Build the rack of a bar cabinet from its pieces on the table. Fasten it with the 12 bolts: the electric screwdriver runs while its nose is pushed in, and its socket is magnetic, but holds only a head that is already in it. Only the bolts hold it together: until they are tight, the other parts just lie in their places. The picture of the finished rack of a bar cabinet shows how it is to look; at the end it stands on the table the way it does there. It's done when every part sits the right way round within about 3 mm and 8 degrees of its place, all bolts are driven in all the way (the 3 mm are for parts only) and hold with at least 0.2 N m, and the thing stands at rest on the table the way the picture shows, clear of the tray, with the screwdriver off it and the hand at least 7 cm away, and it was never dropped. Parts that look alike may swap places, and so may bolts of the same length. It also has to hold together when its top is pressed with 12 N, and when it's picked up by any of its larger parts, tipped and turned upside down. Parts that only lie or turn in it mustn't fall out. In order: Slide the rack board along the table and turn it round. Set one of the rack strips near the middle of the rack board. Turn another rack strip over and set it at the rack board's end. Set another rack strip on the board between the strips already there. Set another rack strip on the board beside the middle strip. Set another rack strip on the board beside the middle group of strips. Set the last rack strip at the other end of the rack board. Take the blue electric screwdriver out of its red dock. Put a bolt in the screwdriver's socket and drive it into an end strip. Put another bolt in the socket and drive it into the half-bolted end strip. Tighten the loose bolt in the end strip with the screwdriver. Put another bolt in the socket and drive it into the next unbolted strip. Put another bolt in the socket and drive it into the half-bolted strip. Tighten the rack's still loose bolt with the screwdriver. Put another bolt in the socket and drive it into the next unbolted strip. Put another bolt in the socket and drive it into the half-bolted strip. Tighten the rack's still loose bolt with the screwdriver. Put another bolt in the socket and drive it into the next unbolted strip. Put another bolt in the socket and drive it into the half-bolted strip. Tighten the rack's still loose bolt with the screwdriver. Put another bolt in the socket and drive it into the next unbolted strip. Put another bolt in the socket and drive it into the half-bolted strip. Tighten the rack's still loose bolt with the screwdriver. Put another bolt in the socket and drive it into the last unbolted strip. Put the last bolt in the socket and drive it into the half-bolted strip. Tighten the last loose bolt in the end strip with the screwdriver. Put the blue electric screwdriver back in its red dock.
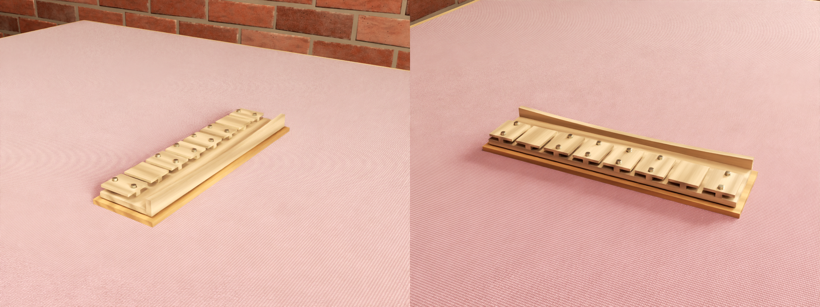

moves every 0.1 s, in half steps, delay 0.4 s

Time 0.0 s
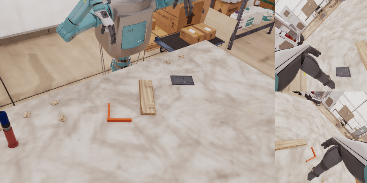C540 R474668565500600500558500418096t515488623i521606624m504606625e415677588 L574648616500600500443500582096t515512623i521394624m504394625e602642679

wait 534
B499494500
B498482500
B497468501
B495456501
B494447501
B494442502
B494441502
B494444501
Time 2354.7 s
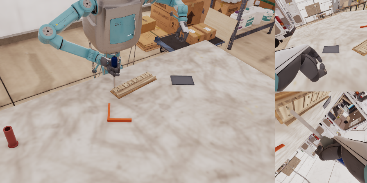C540 R486720553526502404596497526000t535563603i520536569m506535569e385684592 L588723663466591476442500581000t518464606i518442607m507457574e583689766

hold
Rm500509489
hold
R500500500
hold
hold
hold
hold
hold
hold
Rm499509489
hold
Ri502510486
hold
Rm500509489
hold
hold
hold
hold
hold
hold
hold
hold
Rm501509489
hold
hold
hold
Rm500509489
hold
hold
hold
hold
hold
Rm499509489
hold
hold
hold
Rm500509489
hold
hold
hold
hold
Ri501510487
hold
hold
hold
hold
hold
hold
hold
hold
Rm501509489
hold
hold
Rm500509489
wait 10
Ri502510486
hold
hold
Rm499509489
hold
hold
Rm500509489
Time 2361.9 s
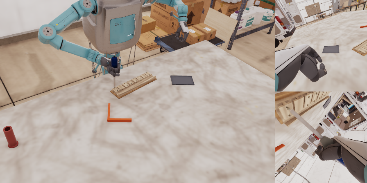C540 R486720553526502404596497526000t535563603i520536569m505535569e385685592 L588723663466591476442500581000t518464606i518442607m507457574e583689766

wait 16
Rm501509489
hold
hold
Rm500509489
hold
Ri501510487
hold
hold
hold
hold
hold
hold
hold
Rm499509489
hold
hold
hold
Rm500509489
hold
hold
hold
hold
hold
hold
hold
Rm501509489
hold
hold
hold
hold
Rm500509489
hold
hold
hold
Ri502510486
hold
hold
R501502498
hold
R501504498
R500504500m499509489
R500504500
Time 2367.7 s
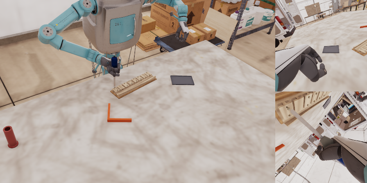C540 R486720553526502404596497526000t535563603i520536569m506535569e385685592 L588723663466591476442500581000t518464606i518442607m507457574e583689766

R500504500
R499504502
R499504502m500509489
R500504500
R500504500
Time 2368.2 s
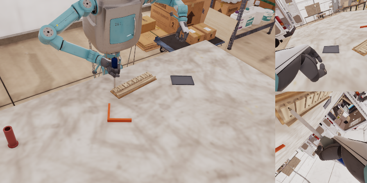C540 R486721552526501404596497526000t535563603i520536569m505535569e386685592 L588723663466591476442500581000t518464606i518442607m507457574e583689766

R500506500
R498508499
R498508499
R500508500
R500508500
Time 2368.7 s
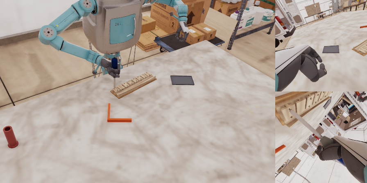C540 R486722552526502404596497526000t535563603i520536569m505535569e386686592 L588723663466591476442500581000t518464606i518442607m507457574e583689766

hold
R499508502m501509489
hold
hold
R499508502
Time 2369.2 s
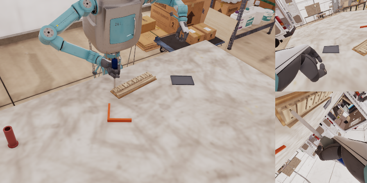C540 R486723552526503404596497526000t535563603i520536569m505535569e386686592 L588723663466591476442500581000t518464606i518442607m507457574e583689766

Ri501510487
Rm500509489
hold
hold
hold
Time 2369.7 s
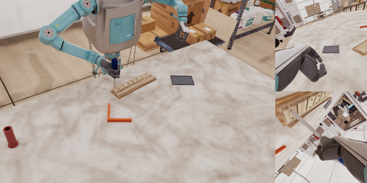C540 R486723552526502404596497526000t535563603i520536569m506535569e386686592 L588723663466591476442500581000t518464606i518442607m507457574e583689766

hold
R499508502
hold
hold
Ri502510487
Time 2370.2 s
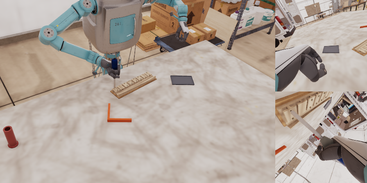C540 R486723552526502404596497526000t535563603i519536569m506535569e386686592 L588723663466591476442500581000t518464606i518442607m507457574e583689766

hold
R499508502
hold
hold
hold
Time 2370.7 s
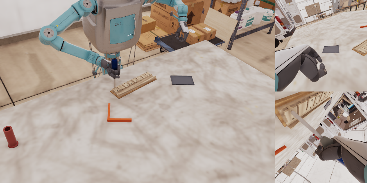C540 R486723552526502404596497526000t535563603i520536569m506535569e386686592 L588723663466591476442500581000t518464606i518442607m507457574e583689766

hold
R500508500
hold
hold
hold
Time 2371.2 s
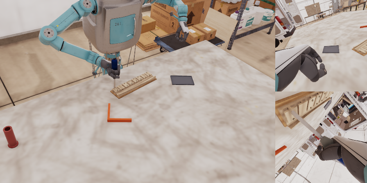C540 R486724552526502404596497526000t535563603i520536569m506535569e386686592 L588723663466591476442500581000t518464606i518442607m507457574e583689766

hold
hold
hold
hold
hold
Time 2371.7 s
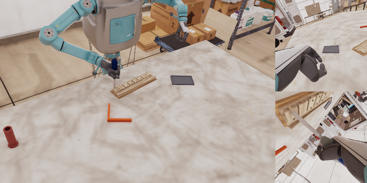C540 R486724552526503404596497526000t535563603i520536569m506535569e386686592 L588723663466591476442500581000t518464606i518442607m507457574e583689766

Ri502510486
hold
R499506502
hold
hold
